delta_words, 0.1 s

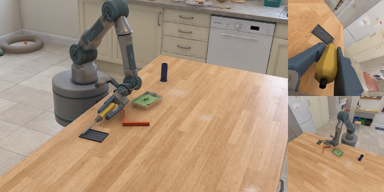R -180 851 1548, -58 30 -76, -76 -54 37, 30. Base. Camera 914, 1 44 90, 100 -3 0

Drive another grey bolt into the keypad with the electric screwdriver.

R left 3 near 5 tipaway 1 cw 1 close 10 B500500500
